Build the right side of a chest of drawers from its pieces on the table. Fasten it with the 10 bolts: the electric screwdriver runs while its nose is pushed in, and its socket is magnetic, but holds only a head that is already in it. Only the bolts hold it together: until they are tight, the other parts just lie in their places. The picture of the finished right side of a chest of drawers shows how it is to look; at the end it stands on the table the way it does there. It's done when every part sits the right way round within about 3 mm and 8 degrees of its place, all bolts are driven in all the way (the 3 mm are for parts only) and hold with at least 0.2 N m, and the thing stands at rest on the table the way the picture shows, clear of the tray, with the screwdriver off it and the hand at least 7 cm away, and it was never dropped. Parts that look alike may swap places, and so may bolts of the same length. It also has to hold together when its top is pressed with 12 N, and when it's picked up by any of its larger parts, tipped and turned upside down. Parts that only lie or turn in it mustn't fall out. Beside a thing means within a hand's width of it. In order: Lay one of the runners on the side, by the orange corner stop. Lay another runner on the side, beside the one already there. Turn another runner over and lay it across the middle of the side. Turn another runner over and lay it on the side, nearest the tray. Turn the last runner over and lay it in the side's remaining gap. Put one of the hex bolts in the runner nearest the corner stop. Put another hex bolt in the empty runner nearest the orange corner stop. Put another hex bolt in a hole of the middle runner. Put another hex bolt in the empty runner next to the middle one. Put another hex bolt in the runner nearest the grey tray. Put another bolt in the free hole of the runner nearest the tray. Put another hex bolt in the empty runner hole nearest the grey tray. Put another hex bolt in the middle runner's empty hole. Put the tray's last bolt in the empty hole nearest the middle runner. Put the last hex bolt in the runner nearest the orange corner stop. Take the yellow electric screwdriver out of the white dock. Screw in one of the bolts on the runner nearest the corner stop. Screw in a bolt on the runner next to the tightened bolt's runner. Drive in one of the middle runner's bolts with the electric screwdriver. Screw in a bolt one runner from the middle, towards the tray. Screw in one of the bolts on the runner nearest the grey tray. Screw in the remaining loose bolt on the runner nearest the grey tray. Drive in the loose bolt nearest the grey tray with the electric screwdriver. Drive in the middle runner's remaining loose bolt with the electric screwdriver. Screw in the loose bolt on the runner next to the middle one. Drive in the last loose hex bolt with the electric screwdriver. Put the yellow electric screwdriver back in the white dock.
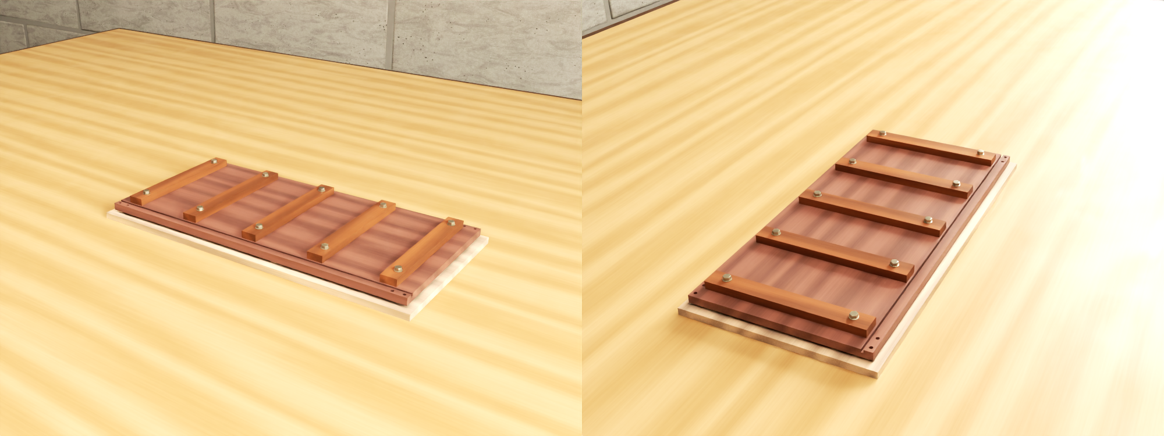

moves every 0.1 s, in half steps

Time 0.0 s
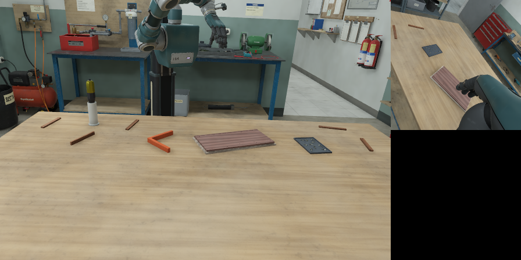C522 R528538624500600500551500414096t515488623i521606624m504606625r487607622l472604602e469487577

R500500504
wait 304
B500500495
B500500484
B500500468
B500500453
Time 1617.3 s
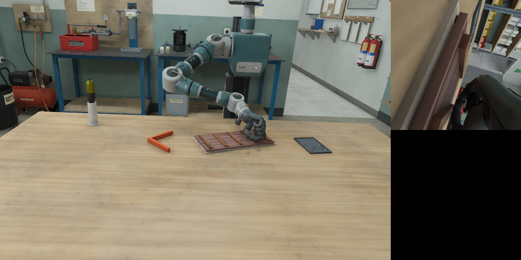C522 R565622530480546413598500478000t517540606i519552608m506543571r490541563l479540557e475578601

hold
hold
hold
hold
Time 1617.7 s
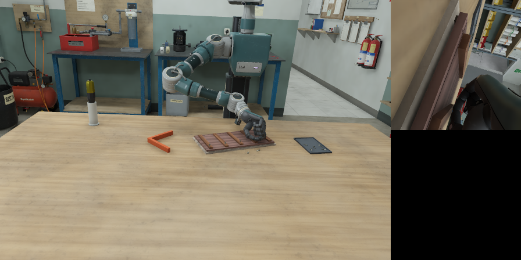C522 R565622530480546413598500478000t517540606i519551608m506543571r490541563l479540557e475578601

hold
hold
hold
hold
hold
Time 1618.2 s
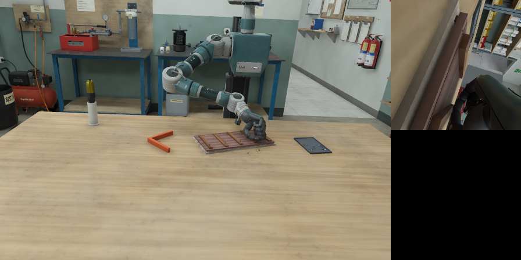C522 R565622530480546413598500478000t517540606i519551608m506543571r490541563l479540557e475578601

hold
hold
hold
hold
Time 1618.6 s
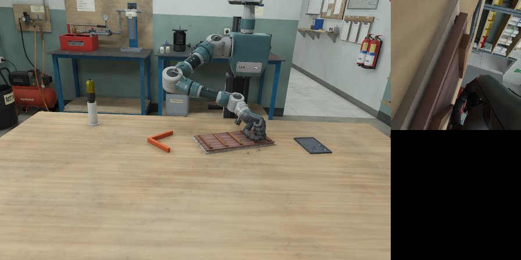C522 R565622530480546413598500478000t517540606i519552608m506543571r490541563l479540557e475578601

hold
hold
hold
hold
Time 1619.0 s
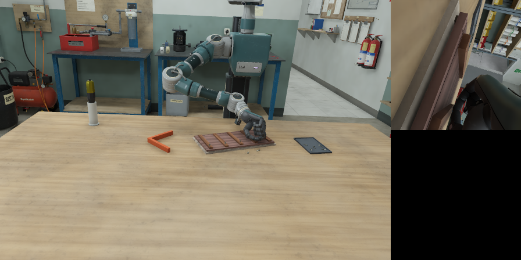C522 R565622530480546413598500478000t517540606i519552608m506543571r490541563l479540557e475578601

hold
hold
hold
hold
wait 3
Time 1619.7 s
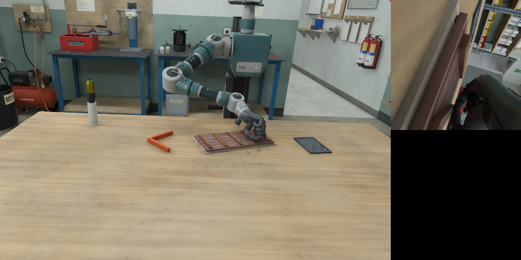C522 R565622530480546413598500478000t517540606i519552608m506544571r490541563l479540557e475578601

hold
hold
hold
hold
hold
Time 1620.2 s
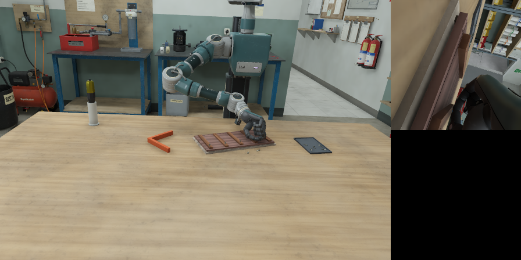C522 R565622530480546413598500478000t517540606i519552608m506543571r490541563l479540557e475578601

hold
hold
hold
hold
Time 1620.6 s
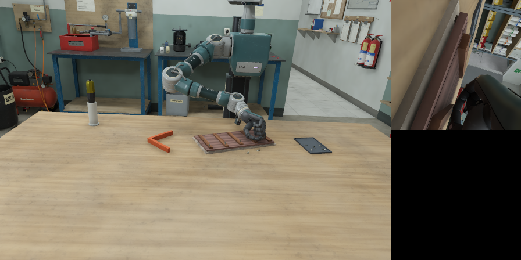C522 R565622530480546413598500478000t517540606i519551608m506543571r490541563l479540557e475578601

hold
hold
hold
hold
hold
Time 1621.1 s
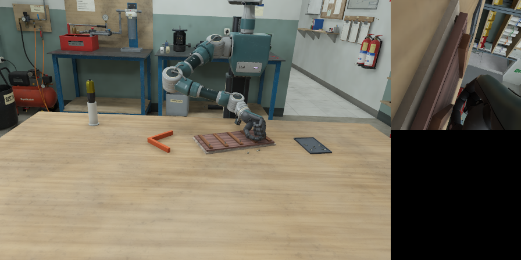C522 R565622530480546413598500478000t517540606i519552608m506544571r490541563l479540557e475578601

hold
hold
hold
hold
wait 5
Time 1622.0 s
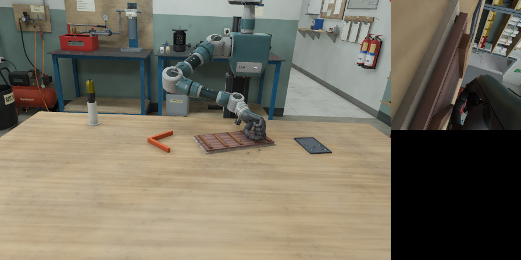C522 R565622530480546413598500478000t517540606i519552608m506544571r490541563l479540557e475578601

hold
hold
hold
hold
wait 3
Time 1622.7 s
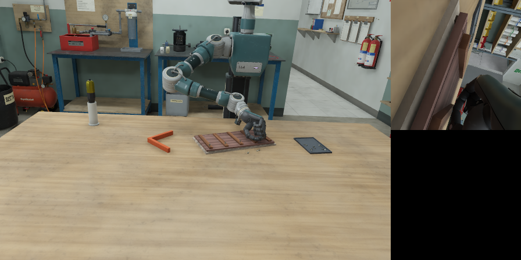C522 R565622530480546413598500478000t517540606i519552608m506544571r490541563l479540557e475578601

hold
hold
hold
hold
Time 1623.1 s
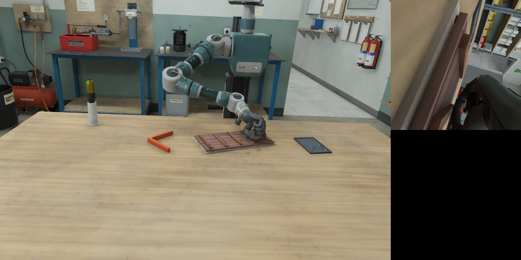C522 R565622530480546413598500478000t517540606i519552608m506544571r490541563l479540557e475578601

hold
hold
hold
hold
hold
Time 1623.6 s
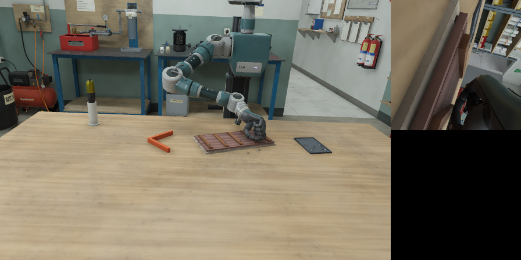C522 R565622530480546413598500478000t517540606i519552608m506544571r490541563l479540557e475578601

hold
hold
hold
hold
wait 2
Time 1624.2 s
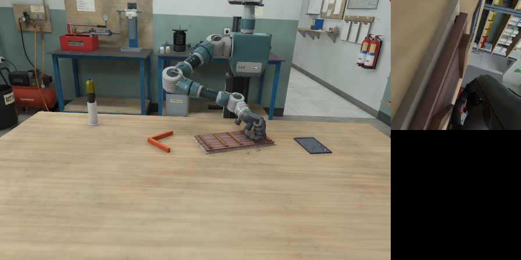C522 R565622530480546413598500478000t517540606i519552608m506544571r490541563l479540557e475578601

hold
hold
hold
hold
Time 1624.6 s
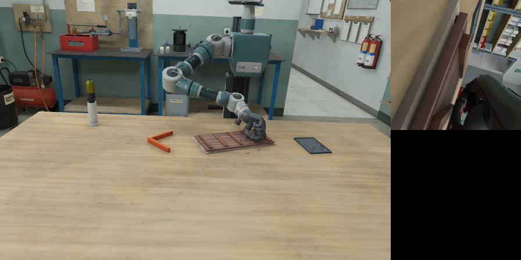C522 R565622530480546413598500478000t517540606i519552608m506543571r490541563l479540557e475578601

hold
hold
hold
hold
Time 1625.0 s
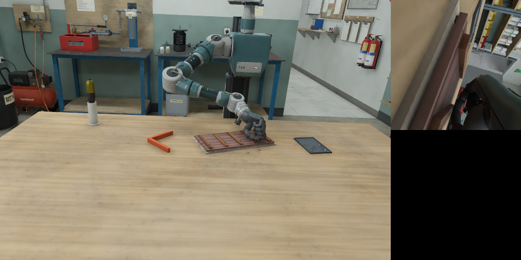C522 R565622530480546413598500478000t517540606i519552608m506544571r490541563l479540557e475578601

hold
hold
hold
hold
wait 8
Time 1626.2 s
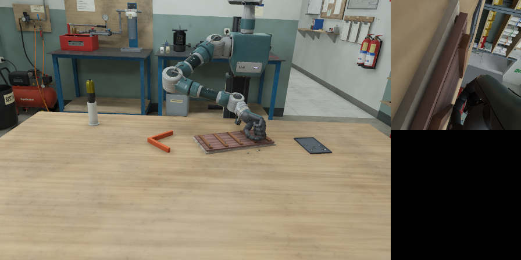C522 R565622530480546413598500478000t517540606i519552608m506544571r490541563l479540557e475578601

hold
hold
hold
hold
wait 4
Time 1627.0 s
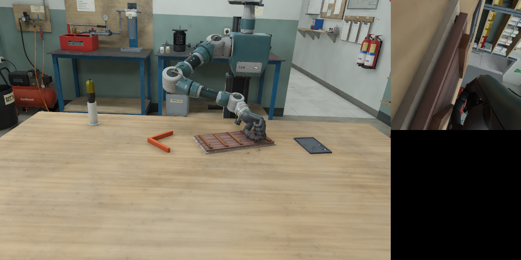C522 R565622530480546413598500478000t517540606i519552608m506544571r490541563l479540557e475578601

hold
hold
hold
hold
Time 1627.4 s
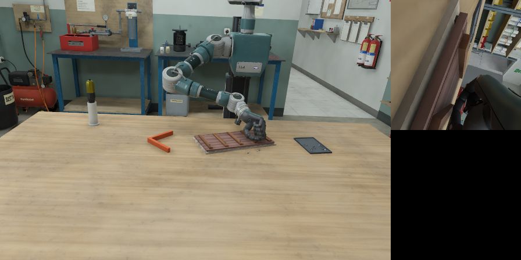C522 R565622530480546413598500478000t517540606i519552608m506544571r490541563l479540557e475578601

hold
hold
hold
hold
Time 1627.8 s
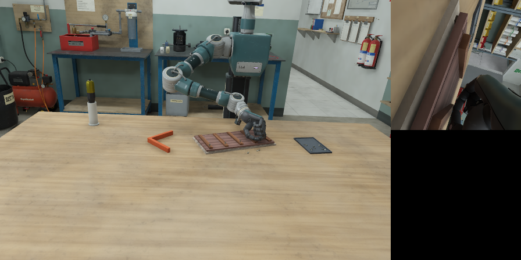C522 R565622530480546413598500478000t517540606i519552608m506543571r490541563l479540557e475578601

hold
hold
hold
hold
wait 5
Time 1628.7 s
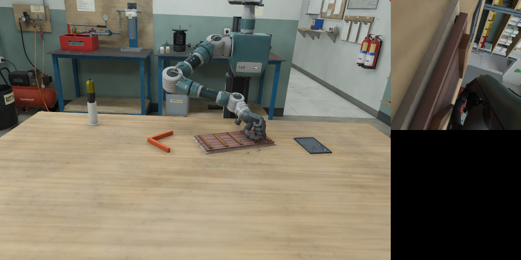C522 R565622530480546413598500478000t517540606i519552608m506544571r490541563l479540557e475578601

hold
hold
hold
hold
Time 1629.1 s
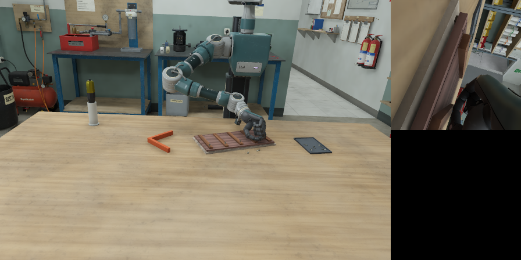C522 R565622530480546413598500478000t517540606i519552608m506544571r490541563l479540557e475578601

hold
hold
hold
hold
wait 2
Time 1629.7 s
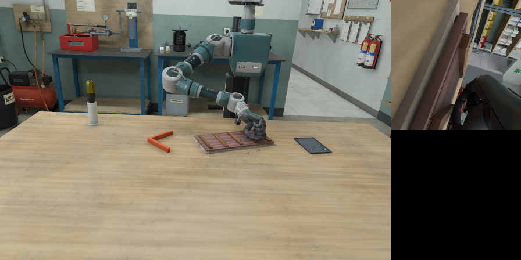C522 R565622530480546413598500478000t517540606i519552608m506544571r490541563l479540557e475578601

hold
hold
hold
hold
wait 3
